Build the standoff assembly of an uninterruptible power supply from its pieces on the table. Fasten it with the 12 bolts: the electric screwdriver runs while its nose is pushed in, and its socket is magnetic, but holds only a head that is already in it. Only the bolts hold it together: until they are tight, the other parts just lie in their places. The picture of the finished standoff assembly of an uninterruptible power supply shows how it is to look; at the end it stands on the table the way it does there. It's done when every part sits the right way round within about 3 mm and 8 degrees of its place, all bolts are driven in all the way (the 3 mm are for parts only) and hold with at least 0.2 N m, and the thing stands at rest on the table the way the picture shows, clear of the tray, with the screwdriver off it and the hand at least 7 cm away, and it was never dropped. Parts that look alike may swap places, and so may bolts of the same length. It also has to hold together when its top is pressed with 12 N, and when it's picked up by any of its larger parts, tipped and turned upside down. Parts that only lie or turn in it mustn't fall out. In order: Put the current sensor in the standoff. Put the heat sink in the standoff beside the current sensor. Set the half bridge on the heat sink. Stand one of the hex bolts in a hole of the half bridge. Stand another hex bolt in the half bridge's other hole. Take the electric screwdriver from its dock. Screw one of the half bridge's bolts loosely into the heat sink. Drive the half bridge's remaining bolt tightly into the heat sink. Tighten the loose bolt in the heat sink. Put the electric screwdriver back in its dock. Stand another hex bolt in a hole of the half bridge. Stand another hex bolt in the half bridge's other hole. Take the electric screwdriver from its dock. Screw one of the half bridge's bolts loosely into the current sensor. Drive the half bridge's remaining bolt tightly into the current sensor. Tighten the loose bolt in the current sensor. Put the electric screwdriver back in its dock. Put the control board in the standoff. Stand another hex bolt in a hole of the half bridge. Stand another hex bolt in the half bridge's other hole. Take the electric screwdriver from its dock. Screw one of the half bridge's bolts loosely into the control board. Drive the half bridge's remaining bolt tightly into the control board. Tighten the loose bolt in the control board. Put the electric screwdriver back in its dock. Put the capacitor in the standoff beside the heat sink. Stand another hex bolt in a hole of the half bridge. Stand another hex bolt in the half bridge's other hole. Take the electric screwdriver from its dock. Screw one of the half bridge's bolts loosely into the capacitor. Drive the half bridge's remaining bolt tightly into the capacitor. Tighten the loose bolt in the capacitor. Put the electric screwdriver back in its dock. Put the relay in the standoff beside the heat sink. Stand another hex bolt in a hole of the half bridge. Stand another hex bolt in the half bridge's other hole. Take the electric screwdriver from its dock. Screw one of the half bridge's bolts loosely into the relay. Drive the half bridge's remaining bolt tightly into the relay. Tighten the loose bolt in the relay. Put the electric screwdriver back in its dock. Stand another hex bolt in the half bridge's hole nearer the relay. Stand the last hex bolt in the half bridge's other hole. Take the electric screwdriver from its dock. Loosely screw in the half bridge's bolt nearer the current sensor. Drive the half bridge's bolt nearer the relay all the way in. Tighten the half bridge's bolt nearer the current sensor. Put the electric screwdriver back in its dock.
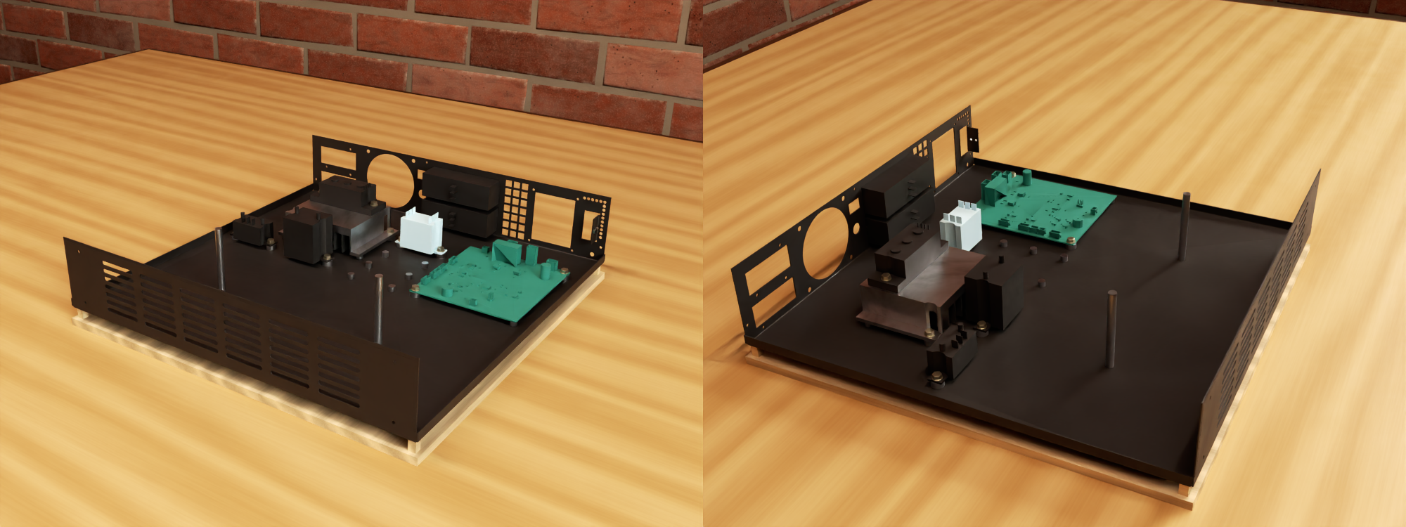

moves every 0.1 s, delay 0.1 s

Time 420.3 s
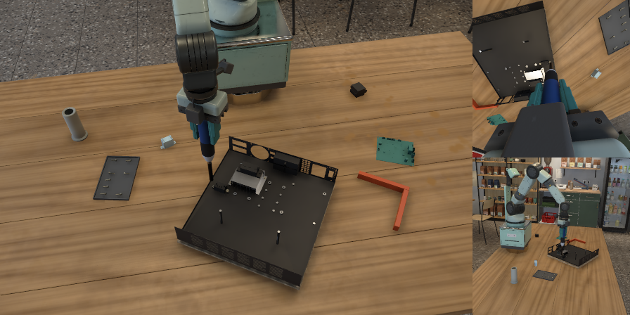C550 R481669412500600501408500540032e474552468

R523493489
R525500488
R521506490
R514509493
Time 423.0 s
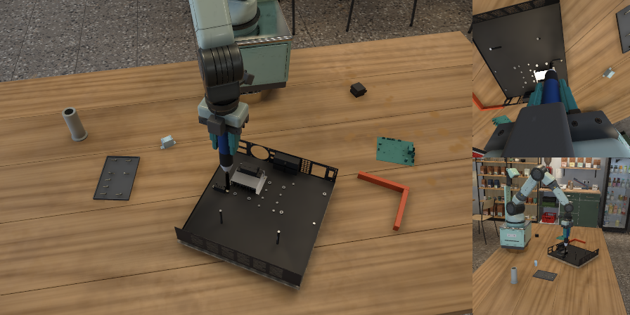C550 R492673407500600501408500540032e479555461

hold
R499500501
hold
R499501500
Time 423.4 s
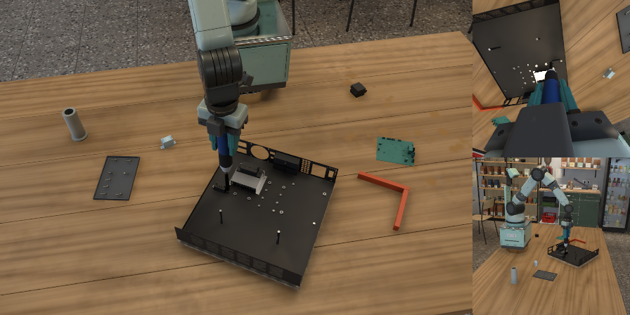C550 R491674407500600501408500540032e479555461

R500501500
R500501500
R500501500
R499501501
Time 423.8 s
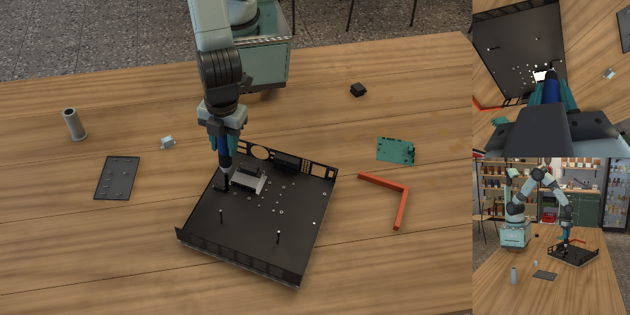C550 R491675408500600501408500540032e479556461

R498501501
R499501500
R499501498
R501501498
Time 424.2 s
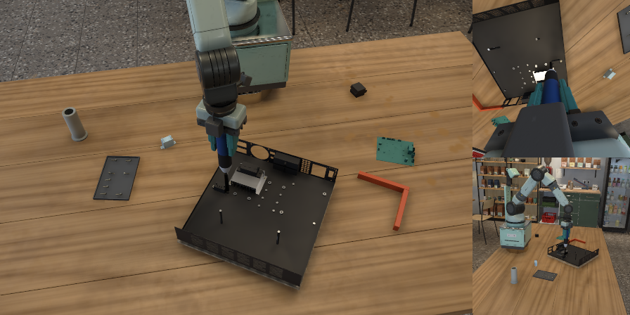C550 R491675408501600501408501540032e478556461

R502501499e499502498
hold
R501501501
R501501502
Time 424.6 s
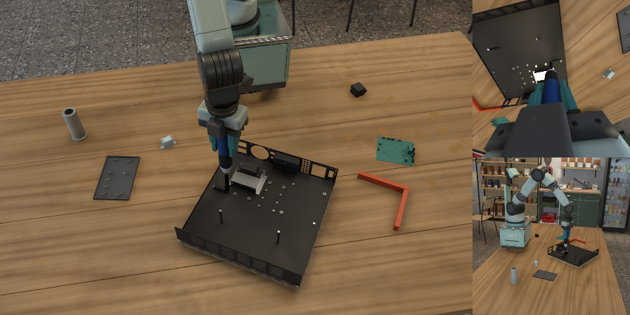C550 R491675407500600502408499540032e478556460

R500501502
R499501502
R498501501
R499501500
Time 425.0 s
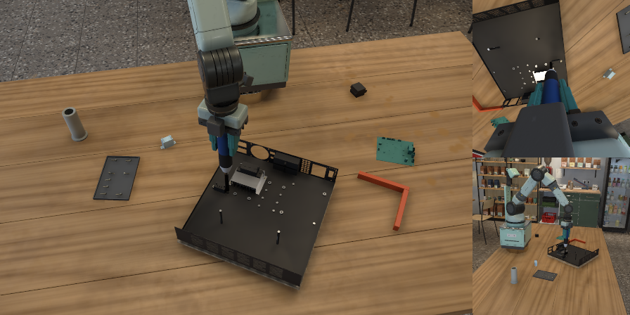C550 R491675408500600500408500540032e478556461

R500501499
R501502499
R500504500
R500505500
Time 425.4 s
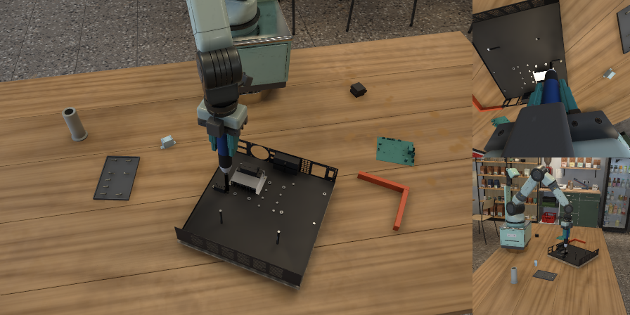C550 R491675408500600501408500540032e478556461

R500506500
hold
R500504500
hold
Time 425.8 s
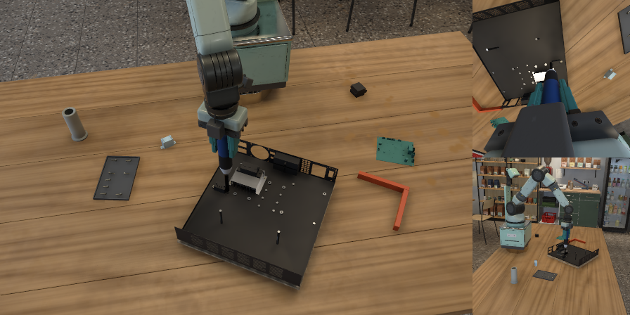C550 R491676408500600501408500540032e478557460

hold
hold
hold
hold
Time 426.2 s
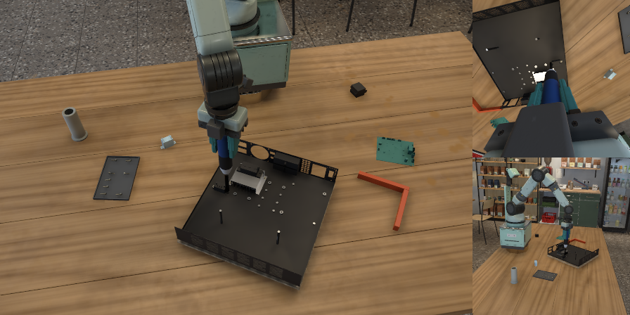C550 R491676407500600501408500540032e478557460

hold
hold
R499504500
hold
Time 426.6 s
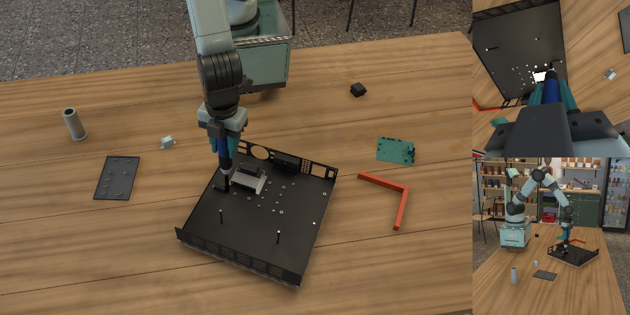C550 R491676408500600501408500540032e478557460

hold
hold
hold
hold
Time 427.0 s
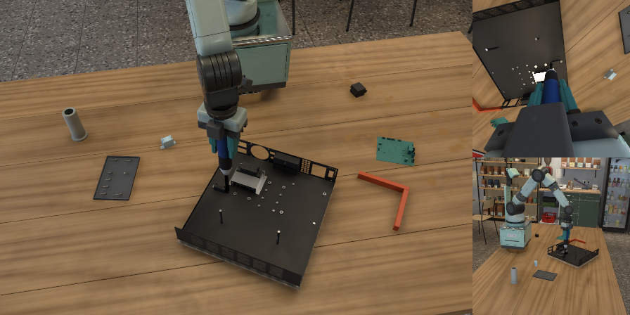C550 R491677408500600501408500540032e477557460

hold
R500503501
hold
R500503500
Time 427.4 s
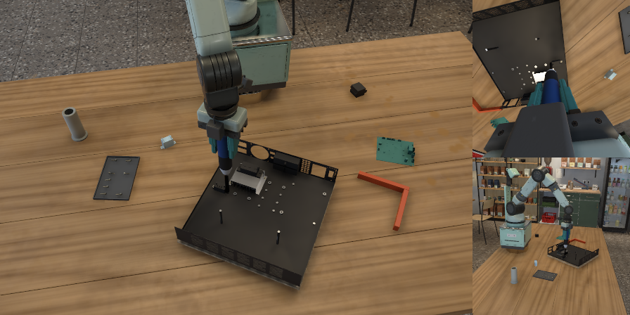C550 R491677408500600501408500540032e478557460

hold
hold
hold
hold
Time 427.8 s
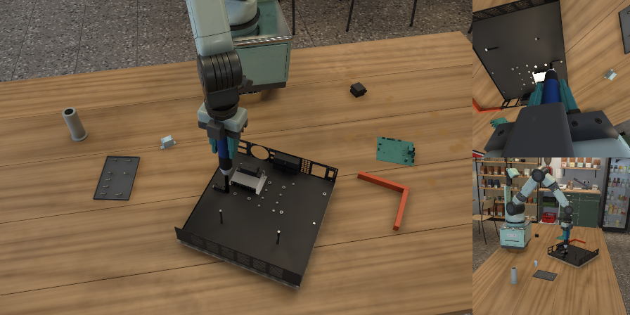C550 R491677408500600501408500540032e478557460

hold
hold
hold
hold
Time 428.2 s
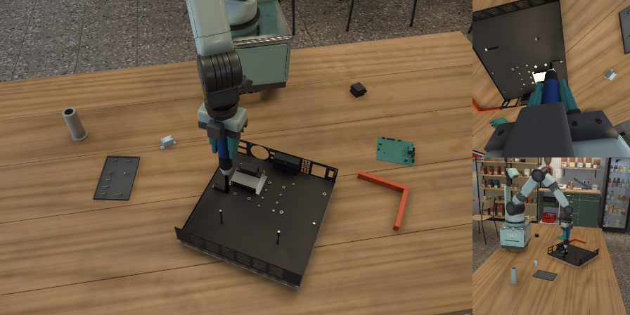C550 R491677408500600501408500540032e478557460

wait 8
R500502500
R500500500
R500498500
R500497500
R500496500
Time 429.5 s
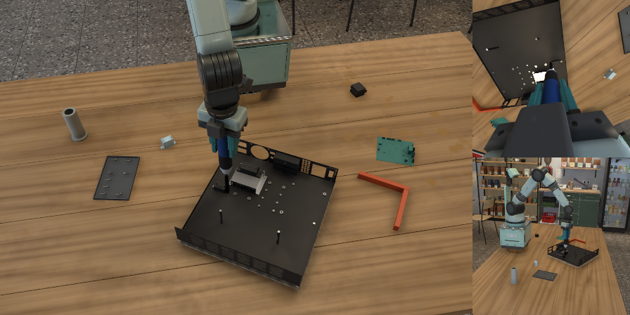C550 R491676408500600501408500540032e478557460

R501494500
R502492499
R503491498
R503488498
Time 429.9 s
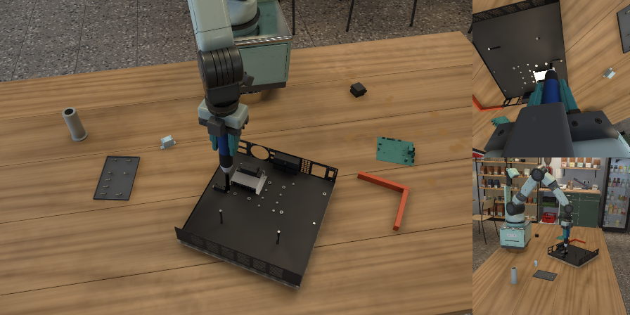C550 R492674407500600501408500540032e478556461

R501485499
R497483501500501500500
R489482506500505500500
R474483513500510500500
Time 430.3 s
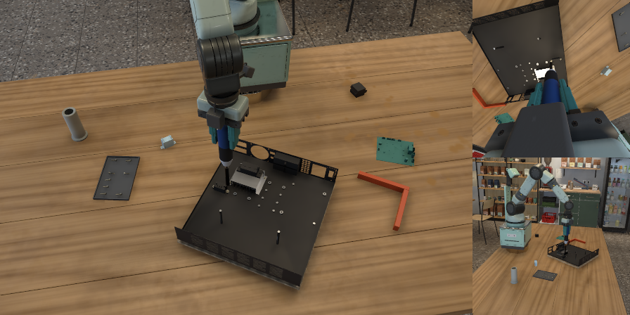C550 R491667408500600501409500541032e479553464

R462485518500515500500
R456487522500518500500
R455489523500518500500
R455490523500518500500
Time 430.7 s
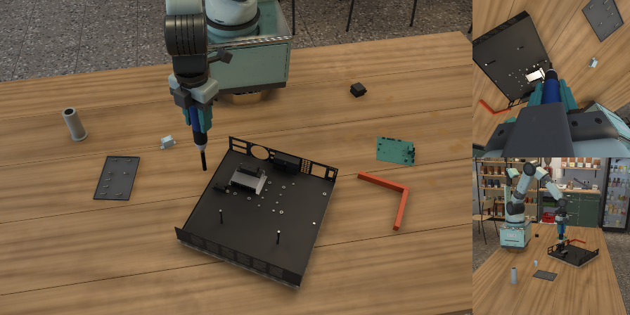C550 R474662416501600501421500561032e475548474

R455490522500518501500
R454490522500518501500
R454490523501518500500
R454490523501518500500e489497516
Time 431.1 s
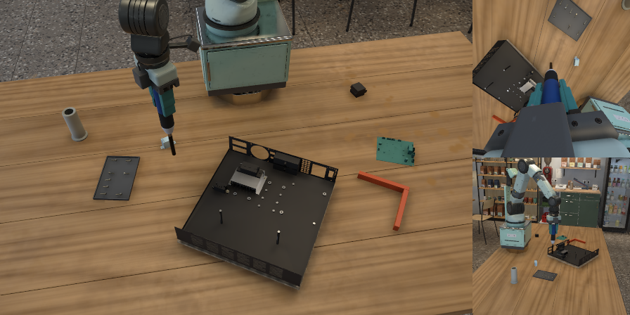C550 R454657426500600500441500581032e472544483

R456491522500518500500
R456491522500518500500
R455491522500519500500
R454491523500518501500
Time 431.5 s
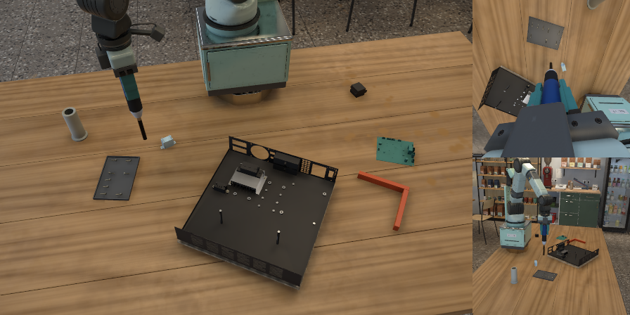C550 R437654435501600501462500593032e467543489

R454491523500518501500
R456490521500518500500
R455490522500518500500
R455490523500518500500
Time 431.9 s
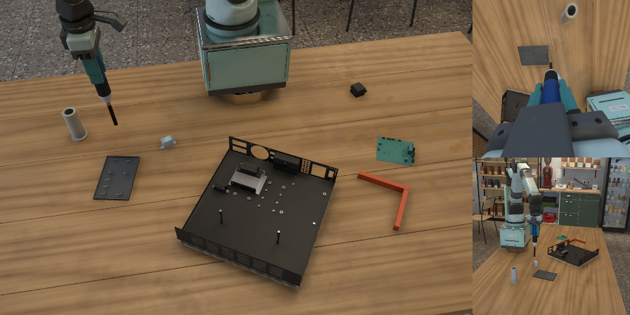C550 R415650446501600500493500600032e463544492

R456490523500518500500
R455490523500518501500
R457491522500517501500e481508505
R460491520500517500500
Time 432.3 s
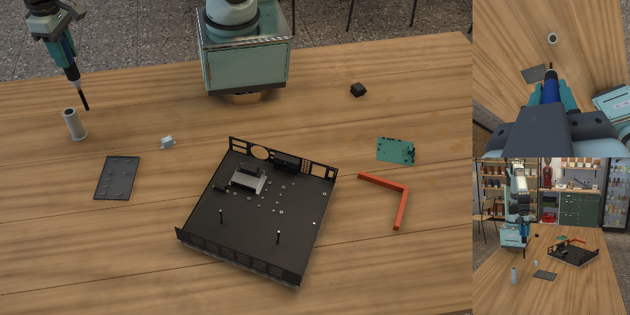C550 R397646455501600500518500598032e456547493

R463495518500515500500
R474504512500510500500
R483513509500507501500
R490518505500504501500
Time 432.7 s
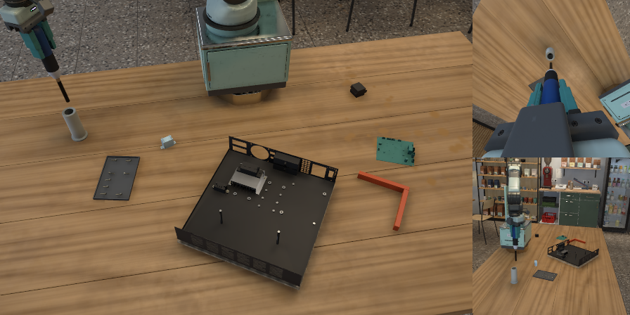C550 R381646463501600500539500592032e447551494

R495520503500502500500
R497520501
R499521501500501500500
R500521500
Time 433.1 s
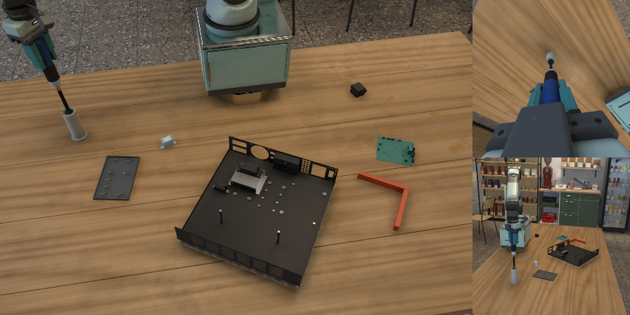C550 R379655464501600500542500591032e443554493

R500520500
R500520500
R500521500
R500520500
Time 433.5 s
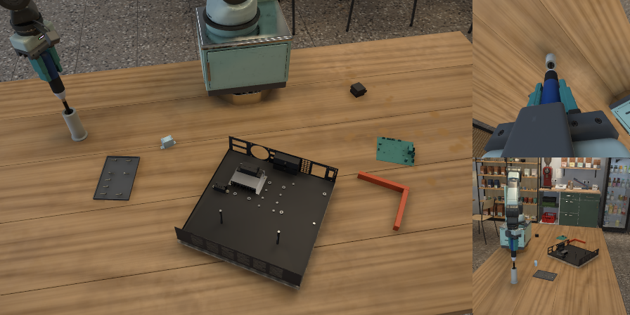C550 R379665464501600500543500590032e439558491

R501521500
R501520500
R500519500
R500515500
